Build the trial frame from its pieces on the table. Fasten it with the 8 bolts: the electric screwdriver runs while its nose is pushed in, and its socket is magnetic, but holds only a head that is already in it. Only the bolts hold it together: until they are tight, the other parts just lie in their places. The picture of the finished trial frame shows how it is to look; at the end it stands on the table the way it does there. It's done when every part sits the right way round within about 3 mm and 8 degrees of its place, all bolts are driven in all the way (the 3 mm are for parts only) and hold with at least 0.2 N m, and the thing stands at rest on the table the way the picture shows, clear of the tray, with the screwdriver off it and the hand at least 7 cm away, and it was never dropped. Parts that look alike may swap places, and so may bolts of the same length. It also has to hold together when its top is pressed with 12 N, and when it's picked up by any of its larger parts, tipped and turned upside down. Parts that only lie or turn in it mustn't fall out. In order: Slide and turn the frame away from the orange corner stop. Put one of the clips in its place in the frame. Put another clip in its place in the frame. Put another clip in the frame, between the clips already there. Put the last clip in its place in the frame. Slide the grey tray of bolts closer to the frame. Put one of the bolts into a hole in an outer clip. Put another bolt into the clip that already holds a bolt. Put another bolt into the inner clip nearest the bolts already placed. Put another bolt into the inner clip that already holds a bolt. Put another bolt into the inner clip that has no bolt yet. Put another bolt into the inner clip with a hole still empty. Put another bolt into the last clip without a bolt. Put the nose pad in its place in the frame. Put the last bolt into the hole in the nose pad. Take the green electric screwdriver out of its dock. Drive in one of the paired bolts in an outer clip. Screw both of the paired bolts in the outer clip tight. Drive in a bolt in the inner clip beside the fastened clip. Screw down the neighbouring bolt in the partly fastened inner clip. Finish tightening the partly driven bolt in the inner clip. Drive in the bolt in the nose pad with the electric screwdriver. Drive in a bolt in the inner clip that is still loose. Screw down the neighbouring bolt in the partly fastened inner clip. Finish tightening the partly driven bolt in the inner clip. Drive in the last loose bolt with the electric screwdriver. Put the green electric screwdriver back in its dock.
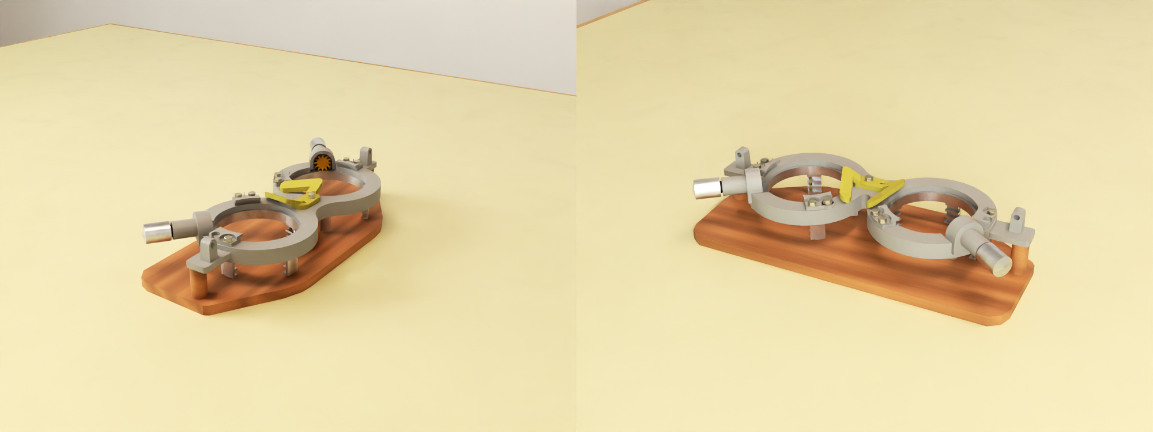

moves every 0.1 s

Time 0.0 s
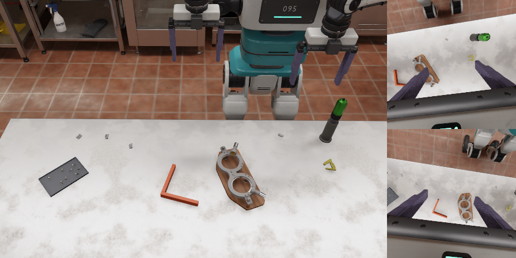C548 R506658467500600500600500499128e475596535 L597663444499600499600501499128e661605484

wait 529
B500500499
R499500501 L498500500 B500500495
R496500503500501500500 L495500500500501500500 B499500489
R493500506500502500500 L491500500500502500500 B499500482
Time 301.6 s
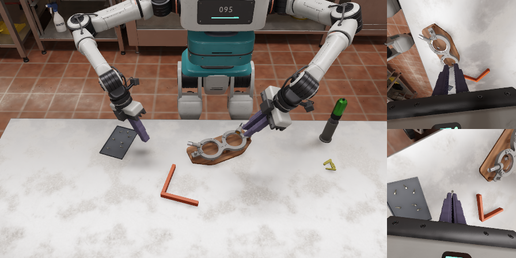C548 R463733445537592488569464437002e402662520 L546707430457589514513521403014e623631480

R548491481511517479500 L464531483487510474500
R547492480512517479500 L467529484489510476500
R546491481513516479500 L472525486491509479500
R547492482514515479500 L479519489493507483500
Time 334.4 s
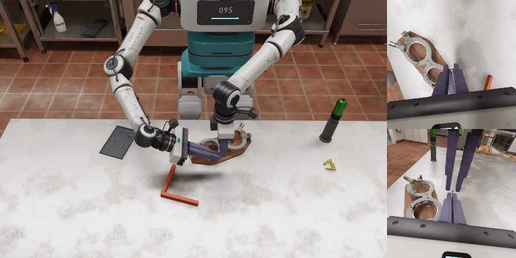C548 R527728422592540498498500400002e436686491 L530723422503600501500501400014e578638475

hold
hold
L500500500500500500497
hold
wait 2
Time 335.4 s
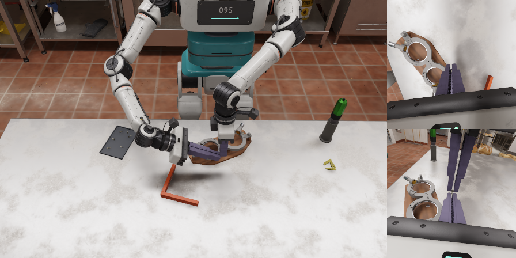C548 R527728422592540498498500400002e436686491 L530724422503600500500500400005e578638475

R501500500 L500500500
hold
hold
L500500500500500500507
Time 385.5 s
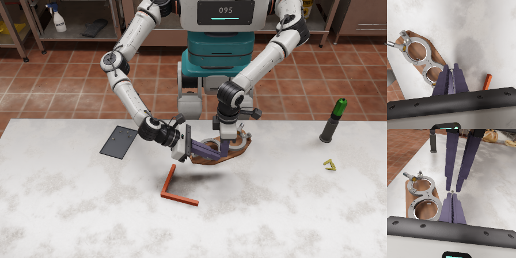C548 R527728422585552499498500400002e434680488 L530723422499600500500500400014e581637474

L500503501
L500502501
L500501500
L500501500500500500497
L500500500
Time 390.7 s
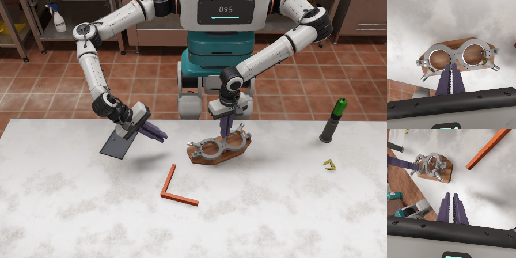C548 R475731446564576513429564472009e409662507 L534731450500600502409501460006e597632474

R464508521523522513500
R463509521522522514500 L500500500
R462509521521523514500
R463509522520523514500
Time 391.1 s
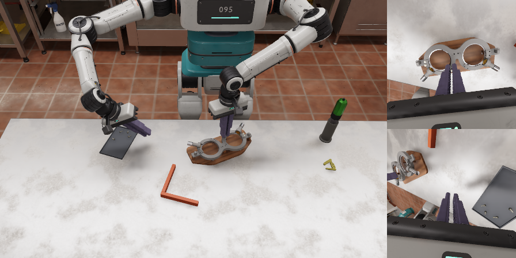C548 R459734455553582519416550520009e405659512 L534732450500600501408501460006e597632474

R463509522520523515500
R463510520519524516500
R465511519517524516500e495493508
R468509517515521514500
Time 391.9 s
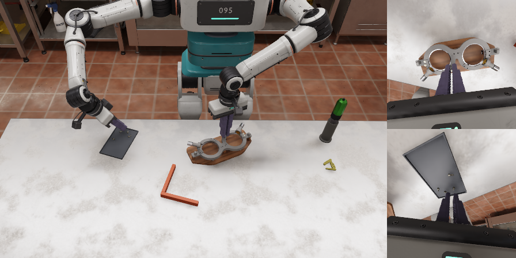C548 R435741469536588530435501576009e401656519 L534731450500600501409501460006e597632474

hold
hold
hold
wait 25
R500500500500499500500 L500501500
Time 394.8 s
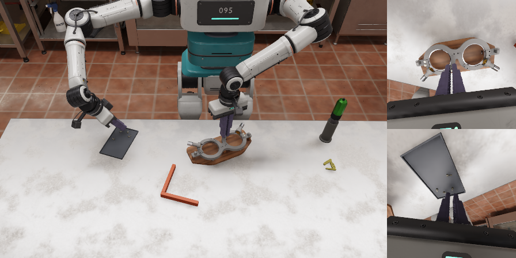C548 R434741469536588530435500576009e401656519 L534731450500600501409501460006e597632474

R500501500 L501502500
R500503500500498500500 L501503500500501500500
R500505500500498500500 L500503500500502500500
R500506500500498500500 L500503500500503500500
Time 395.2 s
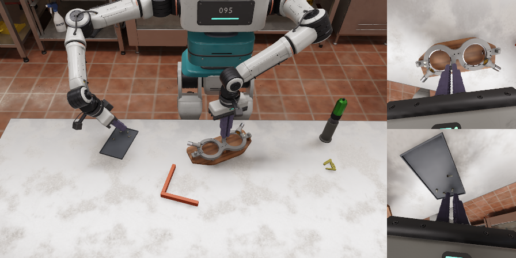C548 R434742469535588531433500575009e402656518 L534733450500600501408501461006e597633474

R500507500 L500503500500504500500
R500506500 L499502500500506500500
R500504500 L499501500499509500500
R500502500 L499501500499510500500
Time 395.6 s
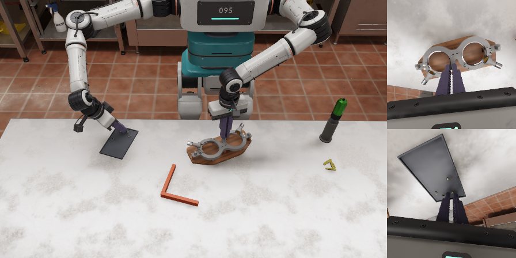C548 R434745469535588531433500574009e402657517 L534734450500600501405501470006e597634474

R500501500 L500501500500509500500
L500500500500508500500
L499500499500507500500
L499500499500505500500
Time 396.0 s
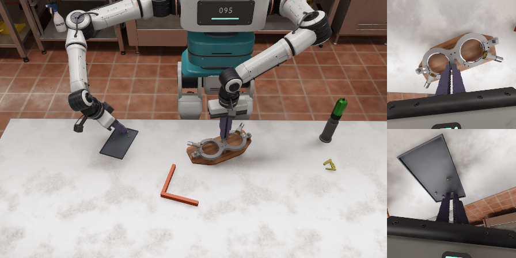C548 R434745469535588531433500574009e402657517 L533734450500600500402501482006e597634474

hold
hold
R500501500500500500491
hold
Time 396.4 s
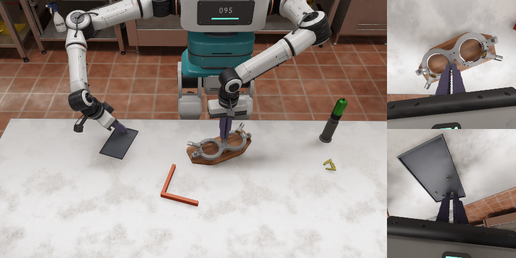C548 R434745469535588531433500574009e402657517 L533734450500600500401501484006e597635474

hold
hold
hold
hold
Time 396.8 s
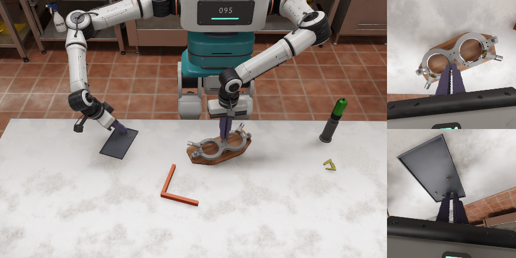C548 R434745469535588531433500574009e402657517 L533734450500600501401501484006e597635474

hold
hold
hold
hold
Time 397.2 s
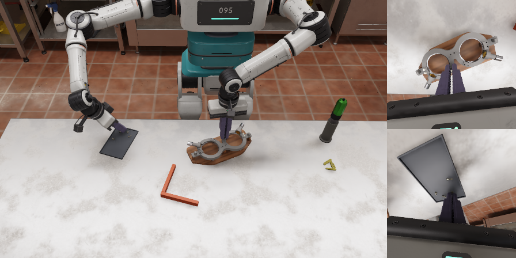C548 R434745469535588531433500574002e402657517 L533734450500600500401501484006e597635474

hold
hold
hold
hold
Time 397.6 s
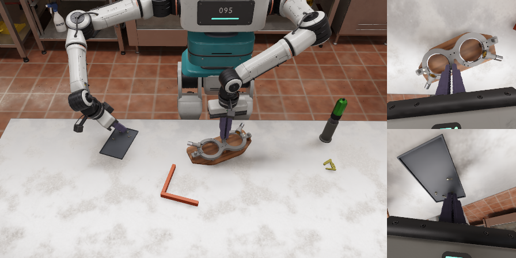C548 R434745469535588531433500574002e402657517 L533734450500600501401501484006e597635474

hold
hold
L500501500500499500500
L500501500500497500500
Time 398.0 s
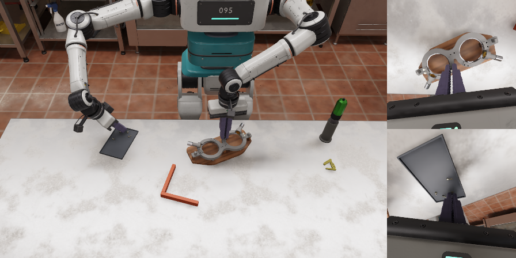C548 R434745469535588531433500574002e402657517 L533734450500600500401501483006e597635474

L500500500500494500500
L500499501500490500500
L501500501500488500500
L501500500500489500500
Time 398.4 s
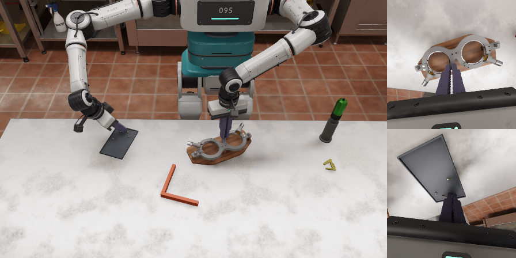C548 R434745469535588531433500574002e402657517 L534734450500600501405500470006e597634474

L501499499500493500500
L500499499500499500500
L499500500500505500500
L499501500500508500500
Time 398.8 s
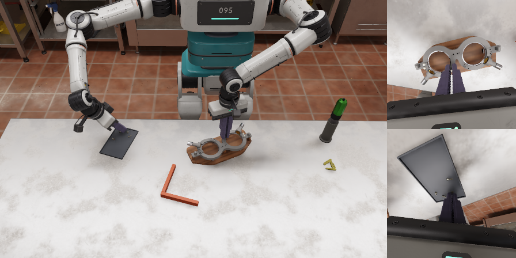C548 R434745469535588531433500574002e402657517 L534734450500600501405500468006e597634474

L499501500500509500500
L499501500500509500500
L500501500500508500500
L500500500500506500500
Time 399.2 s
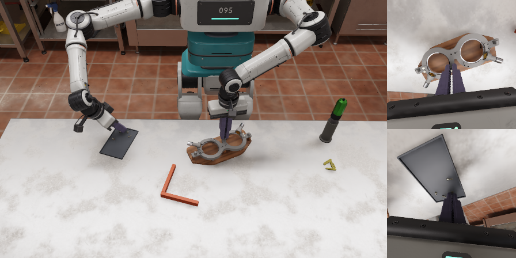C548 R434745469535588531433500574002e402657517 L533734450500600500402501480006e597635474

L500500500500504500500
L500500500500502500500
hold
hold
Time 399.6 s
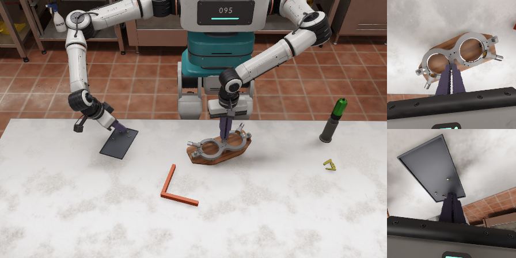C548 R434745469535588531433500574002e402657517 L533734450500600500401500484006e598635474

hold
hold
hold
L500501500
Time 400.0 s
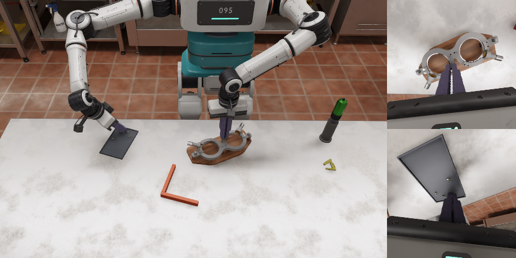C548 R434745469535588531433500574002e402657517 L533734450500600500401500484006e598635474

L499502500
L499503500
hold
hold
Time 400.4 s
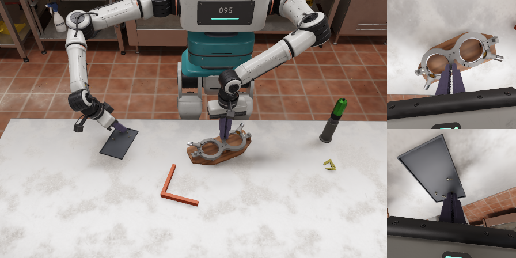C548 R434745469535588531433500574002e402657517 L533735450500600500401500484006e597635474

hold
hold
hold
hold
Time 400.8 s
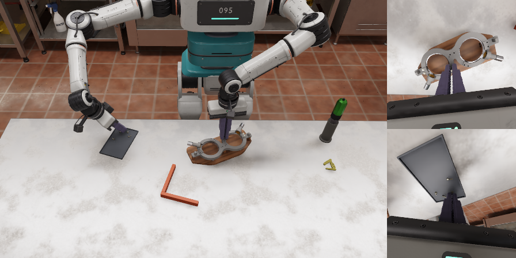C548 R434745469535588531433500574002e402657517 L533735450500600500401500484006e597635474

hold
hold
L500500500500500500515
L500500500500500500504
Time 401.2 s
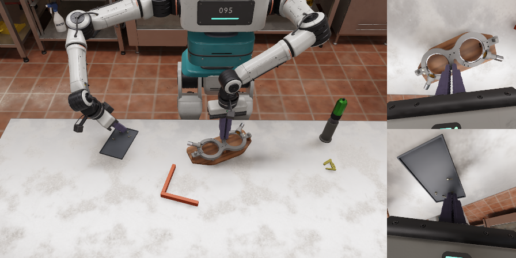C548 R434745469535588531433500574002e402657517 L533735450500600500401500484006e597635474

hold
hold
L500501500500500500497
R501498500 L500500500e498496501
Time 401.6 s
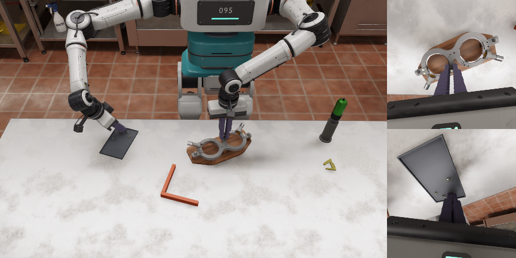C548 R434745469535588531433500574002e402657517 L533735450500600500401500484009e597635474

R501495500 L500498500
R504490498498497498500 L499493500
R510486495496493495500 L500490499500499500500
R519484490493488492500 L500488496500495500500
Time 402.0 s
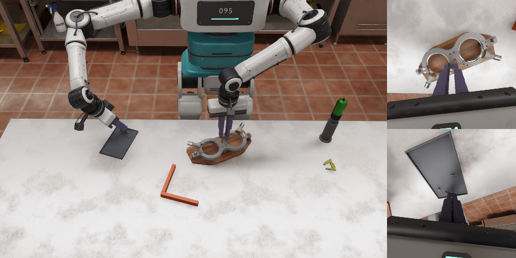C548 R436741468536588530429505570002e402656518 L533732450500600500401500483013e597633474

R526483486489483490500 L499486492500489500500
R532485483486478487500 L498487487500481500500
R537486480484476485500 L498490483500474500504
R538488478483476485500 L498492479500470500500
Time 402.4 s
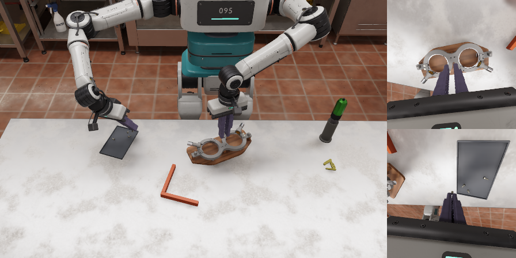C548 R450734461543587525414531542002e403657514 L532727445500600500410500457013e596631475

R539489478481475486500e507500487 L498494477500467500500
R538490479480475486500 L497494476500466500500
R537490479480476486500 L497494475500465500497
R537493479479477487500 L497494475500465500500
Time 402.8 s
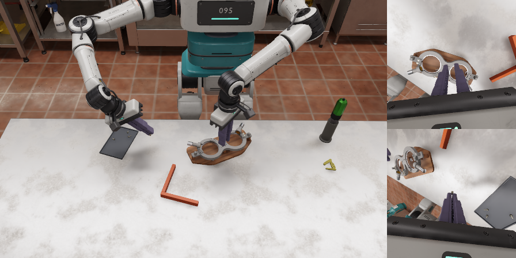C548 R467729451553583519416555496002e407658508 L531724434500600501443501418017e590632474

R538495479478477488500 L497494476499466500500
R539496479478477489500 L497495478499469500507
R539496479477477489500 L497496481500473500500
R538497478476478489500 L498497486500480500500
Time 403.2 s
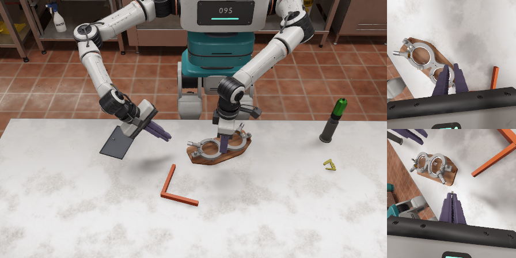C548 R484727442562578512436558449002e412662502 L530722425499600501487501401014e583635474

R538499478476478490500 L499497490499487500500
R538500479475479491500 L499499495499494500500
R539501480474479491500 L500500498500498500500
R538502480474480491500
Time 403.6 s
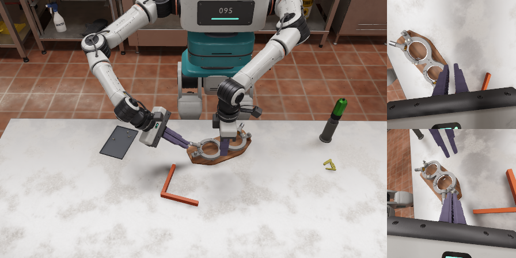C548 R501727432570572505467538414002e420668495 L530721422499600500500500400014e581636474

R537502479474481492500e520512486
R536502481477483493500
R535502484481487495500
R531503489486492497500
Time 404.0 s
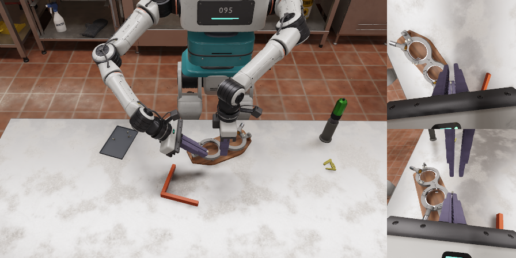C548 R517728424576565501494508401002e429673489 L530721422499600500500500400014e581636474

R526501494491495498500
R519500497
R512500499
R506500500
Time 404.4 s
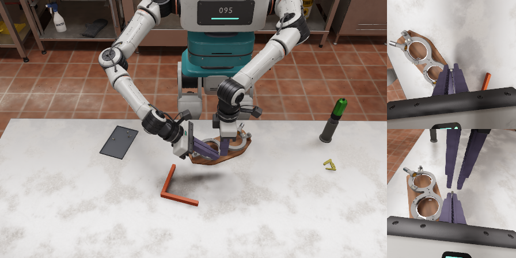C548 R526728422577564499498500400002e434675486 L530721422499600500500500400014e581636474

hold
hold
hold
hold
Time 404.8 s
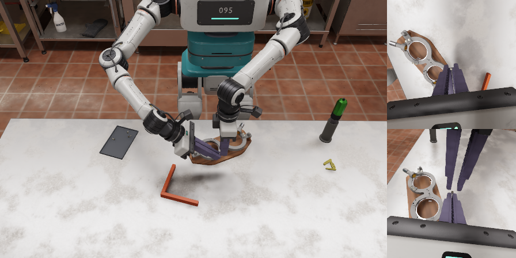C548 R526728423577564499498500400002e434675486 L530721422499600500500500400014e581636474

hold
hold
hold
hold
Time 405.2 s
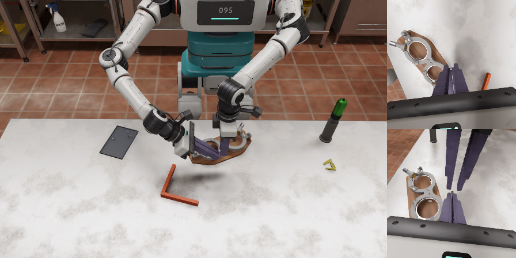C548 R526728423577564499498500400002e434675486 L530721422499600500500500400014e581636474

hold
hold
hold
hold
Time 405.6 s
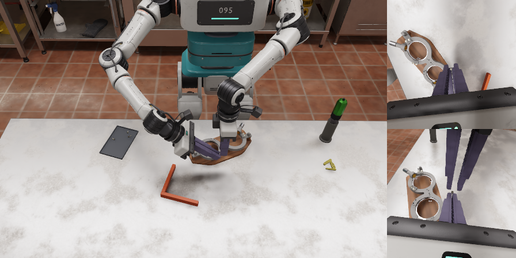C548 R526728423577564499498500400002e434675486 L530721422499600500500500400014e581636474

hold
hold
hold
hold
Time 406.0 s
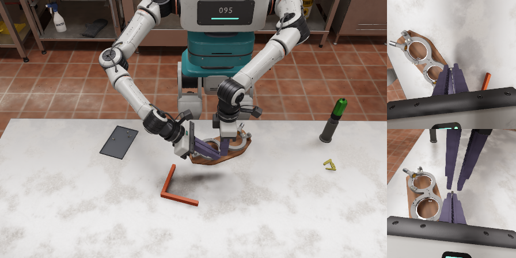C548 R526728423577564499498500400002e434675486 L530721422499600500500500400014e581636474

hold
hold
hold
hold
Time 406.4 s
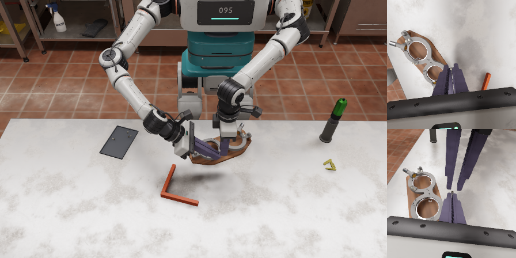C548 R526728423577564499498500400002e434675486 L530721422499600500500500400014e581636474

hold
hold
hold
hold
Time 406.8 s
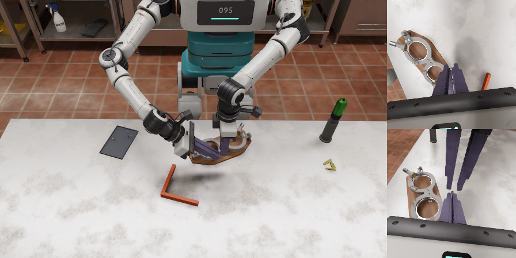C548 R526728423577564499498500400002e434675486 L530721422499600500500500400014e581636474

hold
hold
hold
hold
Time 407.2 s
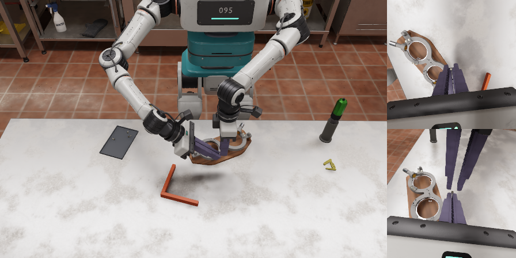C548 R526728423577564499498500400002e434675486 L530721422499600500500500400014e581636474

hold
hold
hold
hold
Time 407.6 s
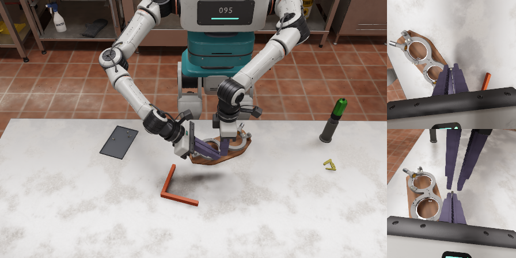C548 R526728423577564499498500400002e434675486 L530721422499600500500500400014e581636474

hold
hold
hold
hold
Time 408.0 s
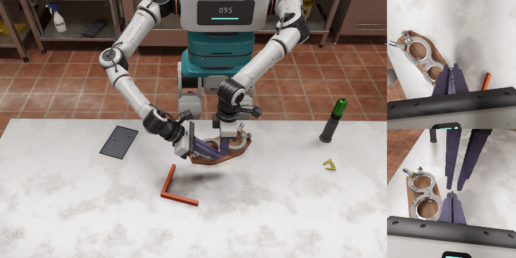C548 R526728423577564499498500400002e434675486 L530721422499600500500500400014e581636474

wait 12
L500501500
L500502501
L501504501
L501505501
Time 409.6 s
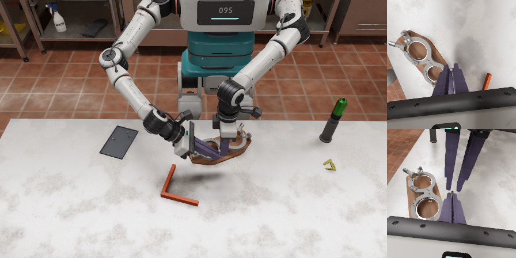C548 R526728423577564499498500400002e434675486 L530722422499600500500500400014e581636474

L500506501
L500506500
L500504500
hold
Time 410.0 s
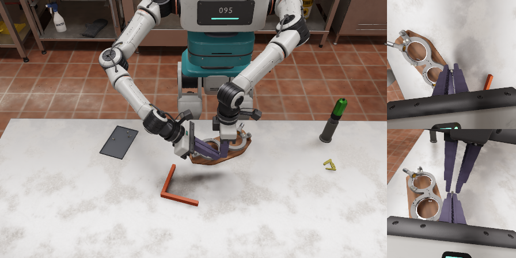C548 R526728423577564499498500400002e434675486 L530724422499600500500500400014e581637474

hold
L500500500500500500497
hold
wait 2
L500500500500500500497
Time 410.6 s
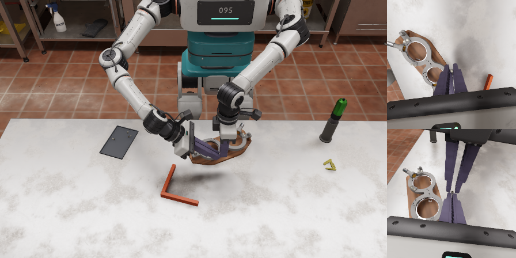C548 R526728423577564499498500400002e434675486 L530724422499600500500500400011e581637474

hold
L500500500500500500497
hold
hold
L500500500500500500507
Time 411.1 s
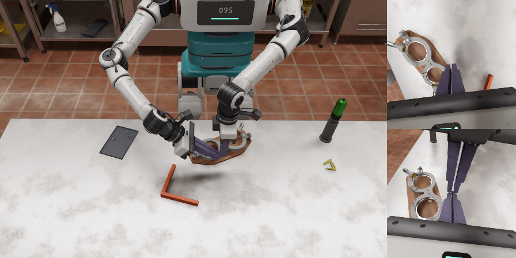C548 R526728423577564499498500400002e434675486 L530724423499600500500500400005e581637474

hold
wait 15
R500500500500500500514
R500500500500500500508
hold
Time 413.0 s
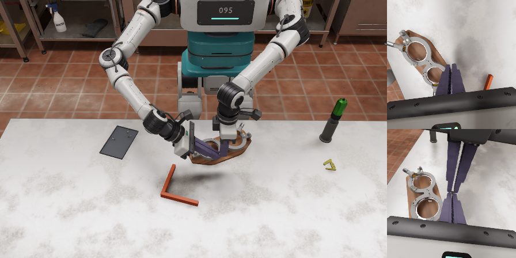C548 R526728423577564499498500400002e434675486 L530724423499600500500500400005e581637474

hold
hold
hold
R499500500
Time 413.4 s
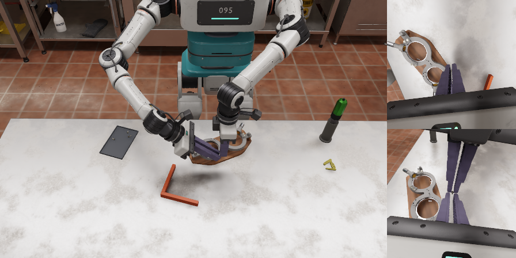C548 R526728423577564499498500400010e434675486 L530724423499600500500500400005e581637474

R495500500
R490499500 L499499502500501500500
R485498500 L497499508500503500500
R479497501500500501500 L496499515500506500500
